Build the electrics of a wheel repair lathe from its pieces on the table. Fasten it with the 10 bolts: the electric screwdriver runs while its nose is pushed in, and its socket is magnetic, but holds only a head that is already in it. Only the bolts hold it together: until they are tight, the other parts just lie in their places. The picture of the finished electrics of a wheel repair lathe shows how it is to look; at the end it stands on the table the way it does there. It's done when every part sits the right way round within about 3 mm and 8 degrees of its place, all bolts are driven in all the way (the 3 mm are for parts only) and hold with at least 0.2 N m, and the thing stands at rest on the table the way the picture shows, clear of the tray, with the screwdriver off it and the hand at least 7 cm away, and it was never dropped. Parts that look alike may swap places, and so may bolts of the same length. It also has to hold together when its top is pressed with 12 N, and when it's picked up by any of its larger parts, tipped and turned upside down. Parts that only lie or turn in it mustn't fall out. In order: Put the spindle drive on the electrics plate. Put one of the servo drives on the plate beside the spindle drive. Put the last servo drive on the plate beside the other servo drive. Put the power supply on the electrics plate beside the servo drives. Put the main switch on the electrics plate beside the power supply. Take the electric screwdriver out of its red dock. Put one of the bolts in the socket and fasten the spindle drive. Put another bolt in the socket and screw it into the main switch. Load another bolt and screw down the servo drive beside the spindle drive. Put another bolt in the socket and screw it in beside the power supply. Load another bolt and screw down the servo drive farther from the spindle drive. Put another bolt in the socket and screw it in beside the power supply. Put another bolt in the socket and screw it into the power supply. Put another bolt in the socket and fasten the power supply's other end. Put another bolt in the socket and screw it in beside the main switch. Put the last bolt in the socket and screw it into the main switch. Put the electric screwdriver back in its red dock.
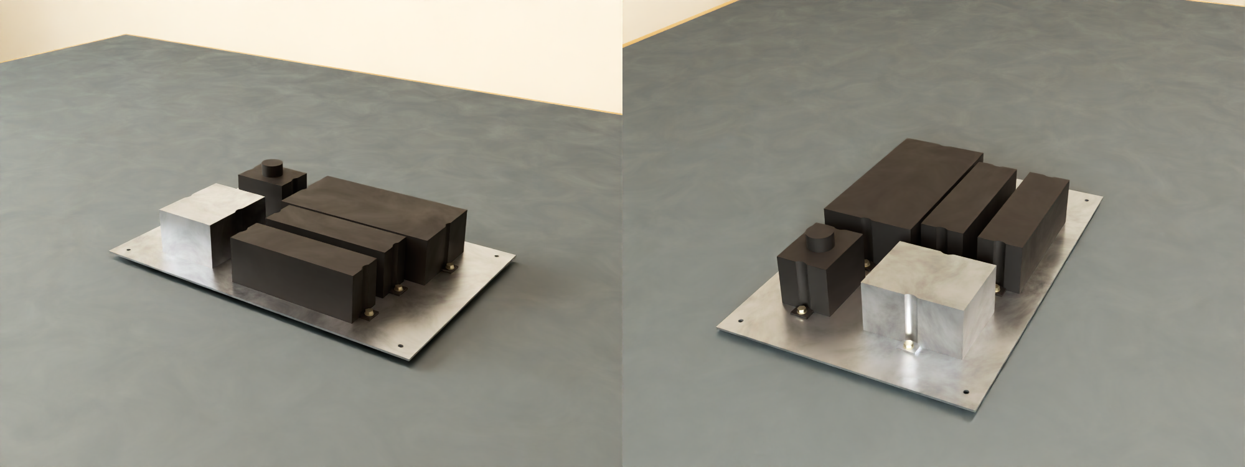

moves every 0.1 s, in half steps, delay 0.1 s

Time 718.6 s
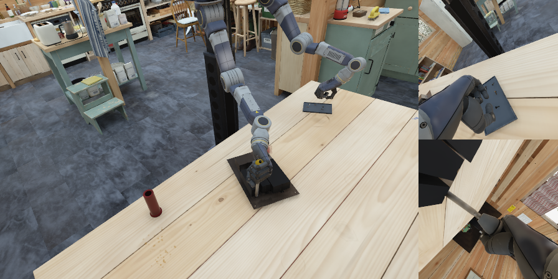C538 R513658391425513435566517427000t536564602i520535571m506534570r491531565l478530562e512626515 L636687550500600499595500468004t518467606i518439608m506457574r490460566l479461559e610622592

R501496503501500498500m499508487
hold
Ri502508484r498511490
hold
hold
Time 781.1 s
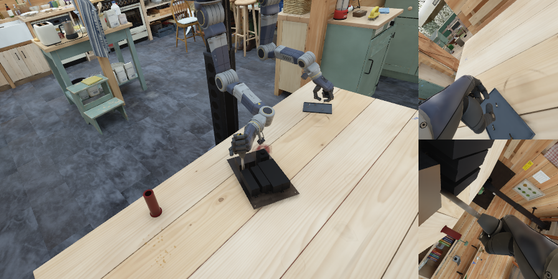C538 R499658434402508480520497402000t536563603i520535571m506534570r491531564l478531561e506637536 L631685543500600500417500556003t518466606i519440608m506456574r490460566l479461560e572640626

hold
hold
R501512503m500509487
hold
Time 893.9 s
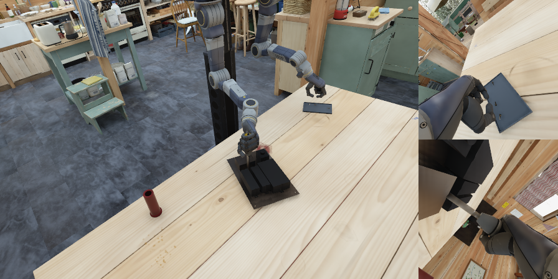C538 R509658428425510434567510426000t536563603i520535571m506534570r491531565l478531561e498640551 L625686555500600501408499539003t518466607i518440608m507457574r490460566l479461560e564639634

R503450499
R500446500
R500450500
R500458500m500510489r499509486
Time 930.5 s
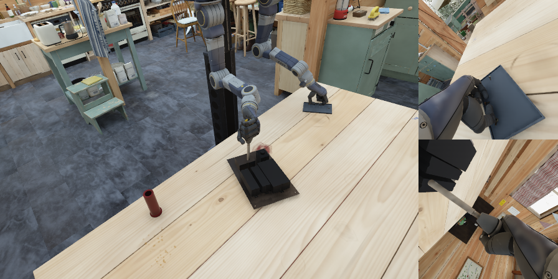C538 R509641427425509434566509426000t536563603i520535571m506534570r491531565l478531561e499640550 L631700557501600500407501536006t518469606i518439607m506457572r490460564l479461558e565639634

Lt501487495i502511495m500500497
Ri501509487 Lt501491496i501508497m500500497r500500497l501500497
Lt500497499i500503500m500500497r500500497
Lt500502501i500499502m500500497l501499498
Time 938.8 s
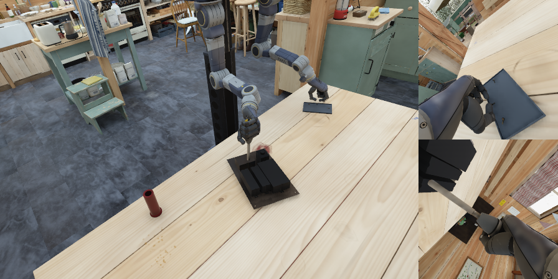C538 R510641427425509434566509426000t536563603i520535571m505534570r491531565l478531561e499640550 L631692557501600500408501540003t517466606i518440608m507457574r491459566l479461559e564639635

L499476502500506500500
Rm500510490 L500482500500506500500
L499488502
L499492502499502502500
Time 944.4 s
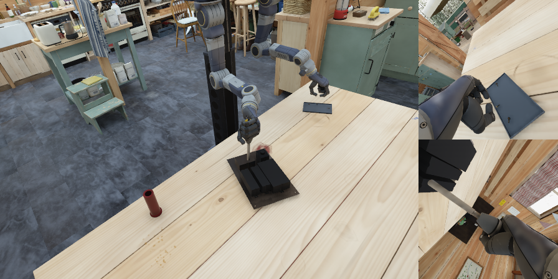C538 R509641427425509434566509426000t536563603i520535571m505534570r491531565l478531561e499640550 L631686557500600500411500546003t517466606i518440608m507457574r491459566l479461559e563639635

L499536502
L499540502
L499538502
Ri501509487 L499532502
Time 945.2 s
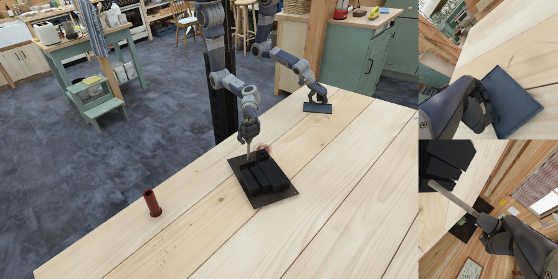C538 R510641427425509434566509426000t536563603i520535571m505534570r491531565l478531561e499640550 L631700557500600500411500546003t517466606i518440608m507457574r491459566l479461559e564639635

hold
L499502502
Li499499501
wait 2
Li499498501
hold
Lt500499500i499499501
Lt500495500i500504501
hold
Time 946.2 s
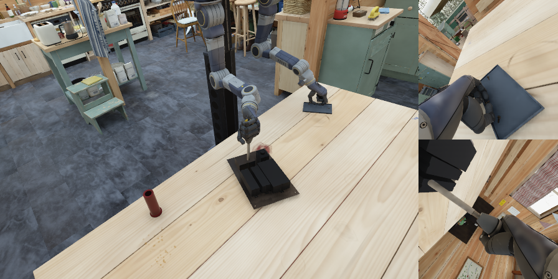C538 R509641427425509434566509426000t536563603i520535571m505534570r491531565l478531561e499640550 L631700557500600500411500546001t517465606i518441607m507457574r491459566l479461559e564639635

Rl501509489 L498504503500500500500i500504500
Li500505500
Lt500499500
L498504503t500504500i500504500
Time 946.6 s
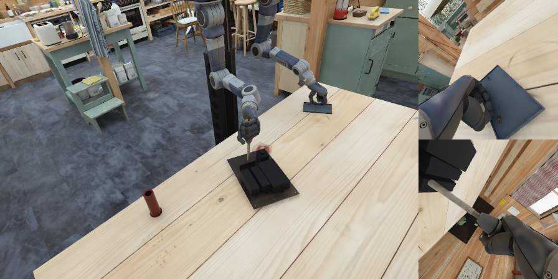C538 R509641427425509434566509426000t536563603i520535571m505534570r491531565l478531561e499640550 L631700557501600500411501546000t517461606i519447607m507457574r491459566l479461559e564639635

Lt500499499i500501499
Rm500510489 Lt500496498i500502499m500500497r500500497l501499498
Rr498510486
L498504503t500497499m500500497l501500497
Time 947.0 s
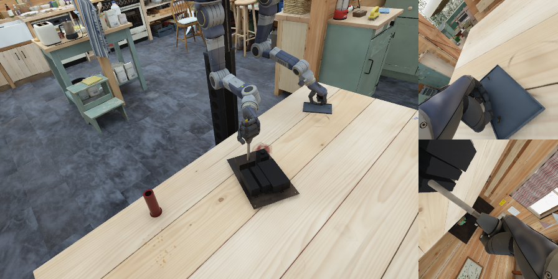C538 R509641427425509434566509426000t536563603i520535571m506534570r491531565l478531561e499640550 L631700557501600500411501546000t517461606i519448607m507456572r491459564l479460558e564639635

Lm500500497r499500497l500500498
Lm500500497l500500498
Rm500510490 Lm500500497r500500497l500500498
Rr499510487 Lm500500497l500499498
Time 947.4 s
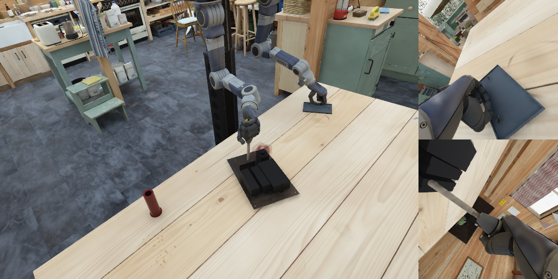C538 R509641427425509434566509426000t536563603i520535571m506534570r490531565l478531561e499640550 L631700557501600500411501546000t517461606i519448607m507456568r490460561l479460555e564639635

Lr500499498
Lm500499498l500499499
Ll500499499
Rr500510486 Lr500499499
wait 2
Lt501495498i501505498
Lt502489494i502510494
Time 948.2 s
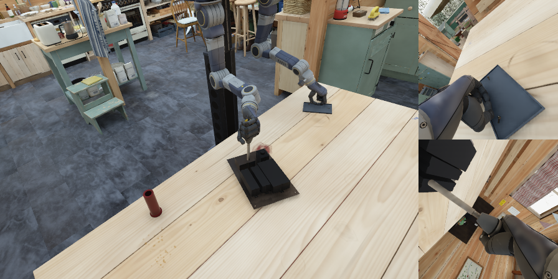C538 R509641427425509434566509426000t536563603i520535571m506534570r491531565l478531561e499640550 L631700557501600500411501546000t517461606i519448607m507455565r490458558l478459553e564639635

L498504503t502483490i503515490
Lt502483490i503515489m500500499r500499499l500500499
Lm500500498r500499498
Rr499510487 Ll500500498
hold
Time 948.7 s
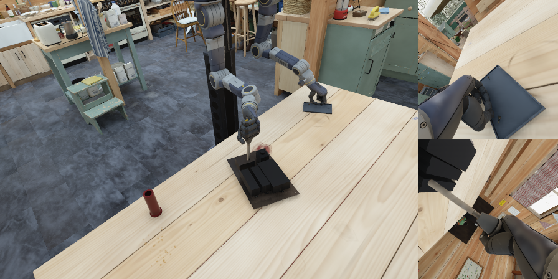C538 R509641427425509434566509426000t536563603i520535571m506534570r491531565l478531561e499640550 L631700557501600500411501546000t518460606i519448607m507455564r490457557l478459551e563639635

Lm500500499
hold
hold
Lr499500499
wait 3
Li503516488
L496502502
L496500502502500501500
L496494502
Rl502509490 L498486503
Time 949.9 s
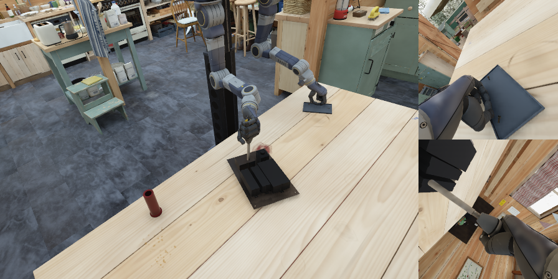C538 R510641427425509434566509426000t536563603i520535571m506534570r491531565l478531561e499640550 L631700557500600500411500546000t518460606i519448607m507455563r489457556l478459551e563639635

L499476502
L500468500
L500476500
Rl501509490
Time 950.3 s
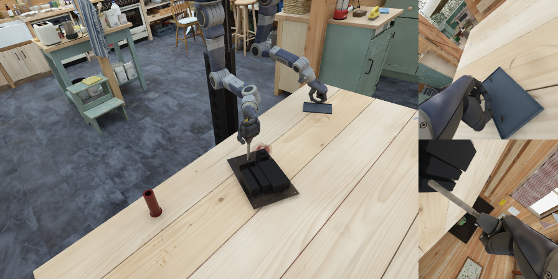C538 R509641427425509434566509426000t536563603i520535571m506534570r491531565l478531561e499640550 L631694557500600500411500546000t518460606i519448607m507455563r489457556l478459551e563639635

L499498502
hold
hold
Rm499510490
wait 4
Rm500510490
hold
hold
hold
Lt502485490
L501496503
L502476504
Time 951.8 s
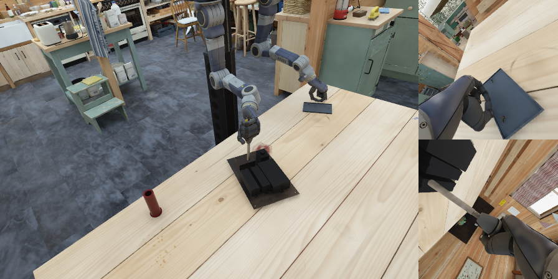C538 R510641427425509434566509426000t536563603i520535571m505534570r491531565l478531561e499640550 L631694557500600500411500546000t518460606i519448607m507455563r489457556l478459551e563639635

L506454502500502500500i504516487
L522438500500510493500
L539428499498520484500
L550426497498526482500t502485491
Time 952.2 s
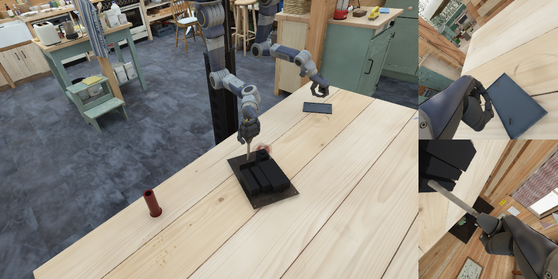C538 R509641427425509434566509426000t536563603i520535571m505534570r491531565l478531561e499640550 L634684557504600500414503550000t518460606i519448607m507455563r489457556l478459551e564639634

L557426497497528479500
L560426496496530476500
L557426497496530476500
L554428495496530476500
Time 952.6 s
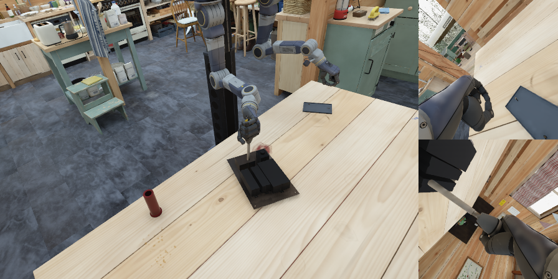C538 R510641427425509434566509426000t536563603i520535571m505534570r491531565l478531561e499640550 L647667556520598495428518568000t518460606i519448607m507455563r489457556l478459551e567640630

R502496504 L550434492498530477500
R515496510502492497500 L543442490496530476500
R531494518504484493500 L530452486496530476500
R547492526508476491500 L516462482496530476500
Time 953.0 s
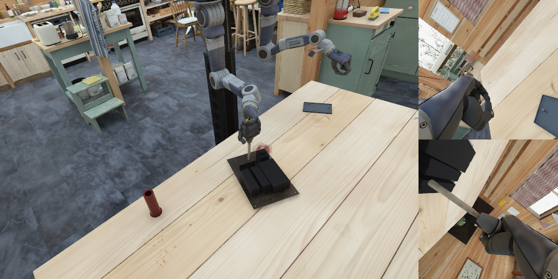C538 R512641428428511432569509428000t536563603i520535571m505534570r491531565l478531561e498640552 L658654553535593487450530581000t518460606i519448607m507455563r489457556l478459551e572640625

R561490531510470488500 L506470480498530477500
R569488533510468488500 L496482481498532477500
R570490532510468488500m500510490r498510487 L488494482500532478500
R571490530512466486500 L482502484501532479500
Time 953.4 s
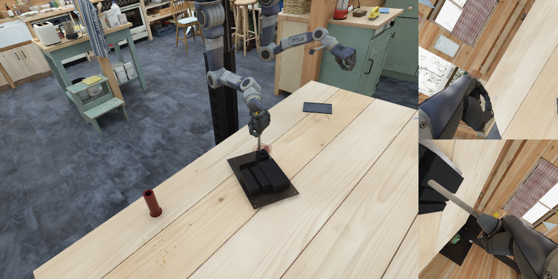C538 R527640434446521418584507446000t536563603i520535571m505534570r491531565l478531561e495640555 L659648548546586476476538589000t518460606i519448607m507455563r489457556l478459551e573640624

R572490533512466486500 L478504483501532479500
R572490533512466486500r499510487 L474508481499532480500
R569492530512466486500 L468512479499532480500
R568492528510468488500 L462516478500532478500
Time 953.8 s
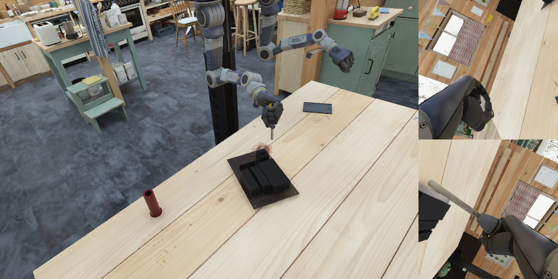C538 R543639440471532410595502470000t536563603i520535571m505534570r490531565l478531561e494640556 L655649543551578465504539592000t518460606i519448607m507455563r489457556l478459551e571640625

R570492529510466488500 L457518474501532479500
R571492530512466486500 L454522472501534479500i504517486
R570492532512466486500 L452526471500534478500
R570494532512466486500 L451528473499532480500
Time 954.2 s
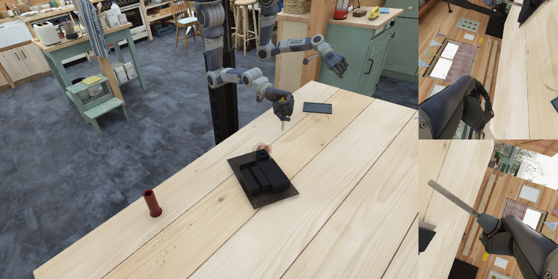C538 R560638446497540408600494494000t536563603i520535571m505534570r491531565l478531561e495640554 L646653536553570452533535588000t518460606i519448607m507455563r489457556l478459551e569640627

R569492530512466486500r500510487 L449528472500532481500
R570492529510466488500 L449526469501532479500
R572490525510466488500 L450524470500532478500
R571490527513466487500 L449526472500532478500
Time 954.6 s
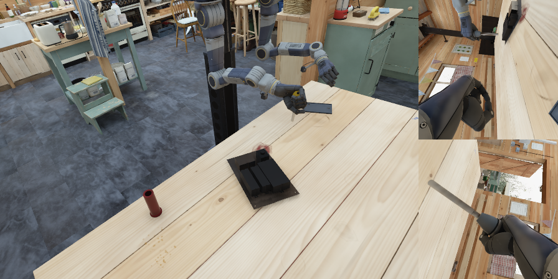C538 R575637452521545413598486516000t536563603i520535571m506534570r491531565l478531561e497640550 L636659530551563441555529579000t518460606i519448607m507455563r489457556l478459551e569640628

R571490530513466487500 L448528473501532479500
R570492529510466488500 L448526473500532481500
R570492529510466488500 L449524472500532481500
R571494530512466489500 L450526470501534479500
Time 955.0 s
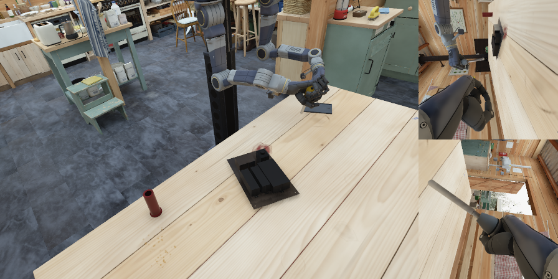C538 R592635458546548425589475539000t536563603i520535571m506534570r491531565l478531561e502639542 L625664523544556430576519563000t518460606i519448607m507455563r489457556l478459551e570640627

R572498528512466489500 L452526471500534478500
R568498528510466488500 L452526471499532480500
R561496528510466488500 L454524472500530481500
R551500528510470488500 L459520478502526482500t502485492
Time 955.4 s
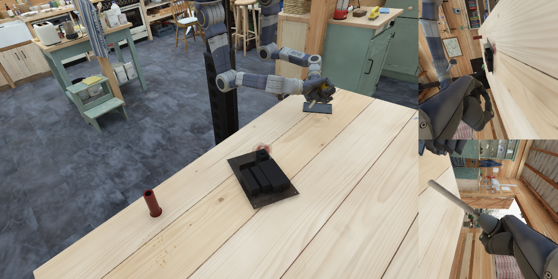C538 R610635465570548446571462559000t536563603i520535571m506534570r491531565l478531561e510635531 L613671515533549419592504539000t518460606i519448607m507455563r489457556l478459551e575640624

R541508529508476491500 L468514484500522486500
R526520534505486496500r499510487 L476510489499518490500
R513528535 L482506491500512493500
R504532531 L486504496501508496500
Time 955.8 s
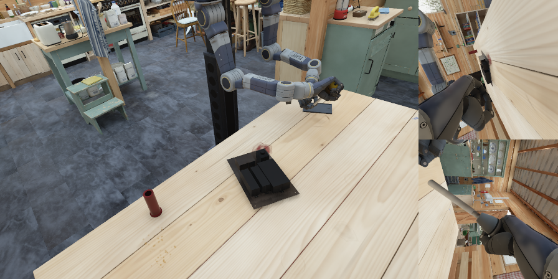C538 R619638472579546460560456567000t536563603i520535571m506534570r491531565l478531561e513634530 L606674510525547415597494525000t518460606i519448608m507455563r489457556l478459551e577640621

R498528525 L491502499502506497500
R497520519 L496502499501504498500
R497514515i501509486
R498508511 L497500501i504517485
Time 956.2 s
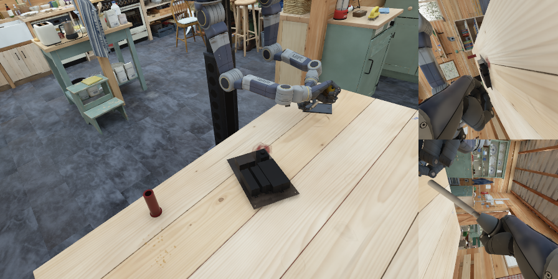C538 R619644476579546459560456567000t536563603i520535571m506534570r491531565l478531561e511635533 L604675510522547414597492521000t518460606i519448608m507455563r489457556l478459551e578640621

R497506508
R497502505
R497500505501500503500
hold
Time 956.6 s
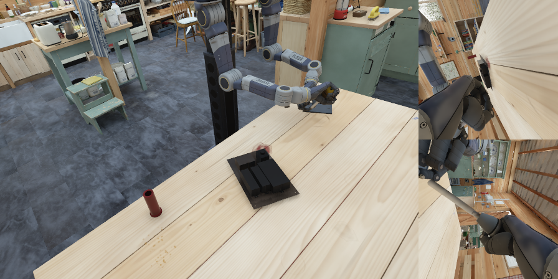C538 R619646478579546459560456567000t536563603i519535571m506534570r491531565l478531561e511636534 L604675510522547414597492521000t518460606i519448608m507455563r489457556l478459551e578640621

hold
L499496502
hold
hold
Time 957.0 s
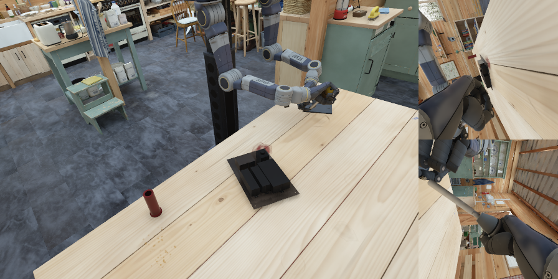C538 R618646478579546459560456567000t536563603i519535571m506534570r491531565l478531561e511636534 L604675510522547414597492521000t518460606i519448608m507455563r489457556l478459551e578640621

L499500502
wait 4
Lt501486492
hold
hold
hold
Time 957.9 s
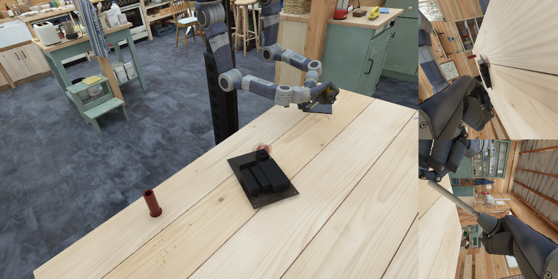C538 R619646478579546459560456567000t536563603i520535571m506534570r491531565l478531561e511636534 L604675510522547414597492521000t518460606i519448608m507455563r489457556l478459551e578640621

hold
L499498502
hold
Ri502509487m500510489
hold
hold
Rl500508489
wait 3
Rl501509490
Rl502509490
hold
hold
Rm499510490 Li504517484
hold
hold
Ri501509487r499510488
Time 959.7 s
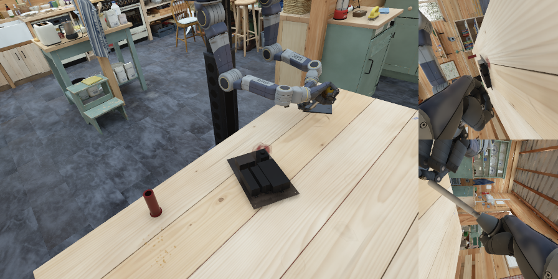C538 R619646478579546459560456567000t536563603i520535571m505534570r491531564l478531560e511636534 L604675510522547414597492521000t518460606i519448607m507455563r489457556l478459551e578640621

Rm500510490
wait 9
R496500502r500510488
R493506503
R492508505 Lt501486493
R493506507
R496502507
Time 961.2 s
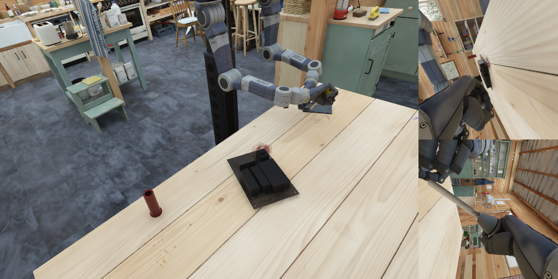C538 R618648478579546459560456567000t536563603i520535571m505534570r491531565l478531560e510636535 L604675510522547414597492521000t518460606i519448608m507455563r489457556l478459551e578640621

R498502506
R501502506r499510488
R503502507l502509490
R505500508m500510490
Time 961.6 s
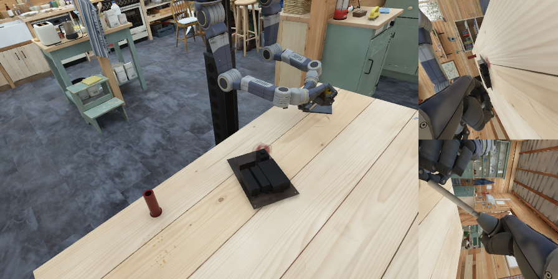C538 R618648479579546460560456567000t536563603i520535571m505534570r491531565l478531560e510636535 L604675510522547414597492521000t518460606i519448608m507455563r489457556l478459551e578640621

R503500507
R501500506i501509486
R501502506
R499500504
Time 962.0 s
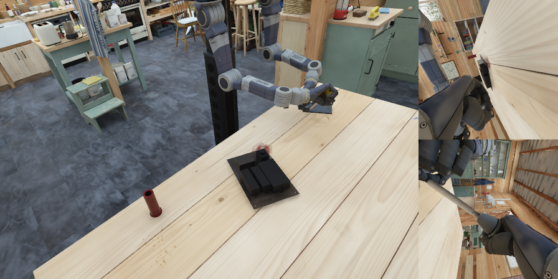C538 R619649479579547460560456567000t536563603i520535571m505534570r491531565l478531560e510636535 L604675510522547414597492521000t518460606i519448608m507455563r489457556l478459551e578640621

Rl502509491
R497496505
R494494506
hold
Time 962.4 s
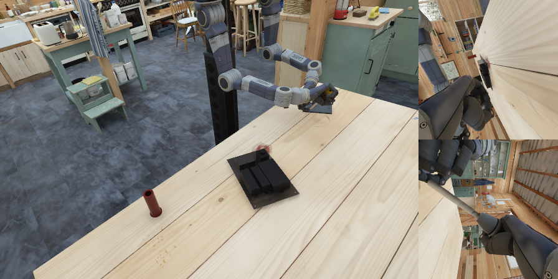C538 R618648480579547460560456567000t536563603i519535571m505534570r491531565l478532560e510636535 L604675510522547414597492521000t518460606i519448608m507455563r489457556l478459551e578640621

R496496507
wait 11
Rl501509490 Lt501487493
hold
L500496500507500500500
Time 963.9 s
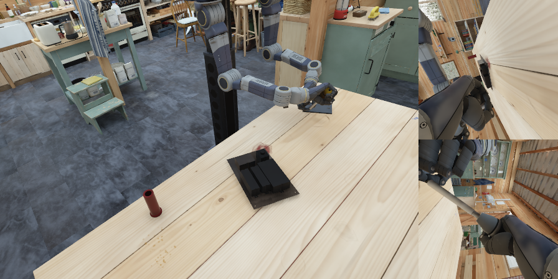C538 R618648480579546459560457567000t536563603i519535571m505534570r491531565l478532560e510636535 L604675510522547414598492521000t518460606i519448607m507455563r489457556l478459551e578640621

R498498506 L500496500519500500500i504518483
L500496500526500500500
R499500504 L500496500529500503500
L500496500529500503500
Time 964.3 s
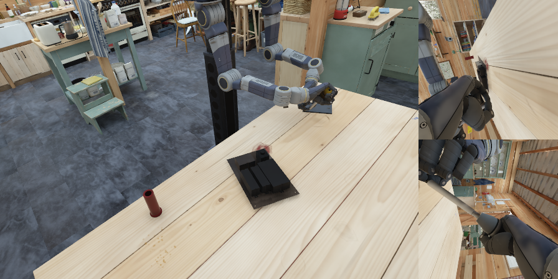C538 R618648480579546459560456567000t536563603i519535571m505534570r491531565l478532560e510636535 L604675510522559422598490519000t518460606i519448607m507455563r489457556l478459551e581640617

R498500503i502509487 L500494500531500501500
R496502502502506504500 L500496500524494496500
R493504500501512510500 L498496499513486492500
R492504502498516513500 L497496501504482486500
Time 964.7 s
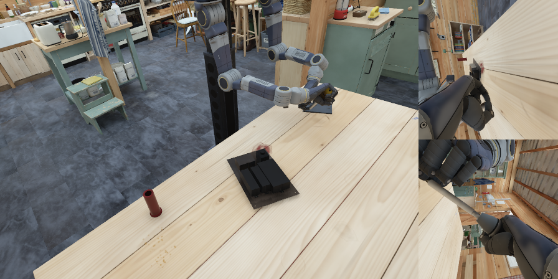C538 R618649479577548457563457565000t536563603i520535571m505534570r491531565l478532560e509637536 L604675511524572435597485520000t518460606i519448607m507455563r489457556l478459551e584639614

R490502501497520515500 L497496501501480484500
R490502501499520516500 L497496501501480484500
R490502501499520516500 L497496498501480484500
R491502499498522518500 L498496499501480484500
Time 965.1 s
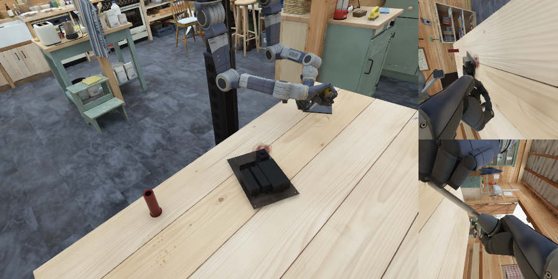C538 R616650478564556447576466556000t536563603i520535571m505534570r491531565l478532560e507638539 L604675511541570441591474533000t518460606i519448607m507455563r489457556l478459551e580640617

R490502501498522518500 L498498499501480484500
R490502501497520515500 L498498499501480484500
R488500500497520515500 L497498501501480484500
R488500500499520516500 L497498501501480484500
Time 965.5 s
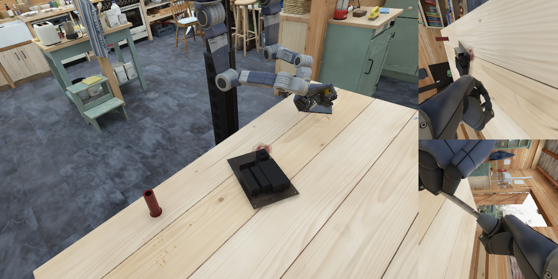C538 R614651477550561439586475545000t536563603i520535571m505534570r491531565l478532560e507638541 L605675511555565448583465544000t518460606i519448607m507455563r489457556l478459551e578640619

R488500500499520516500 L497498501501480484500
R493498500498514511500i501509486 L498498499500486488500
R496498502499506504500
Lt502482487i503514490
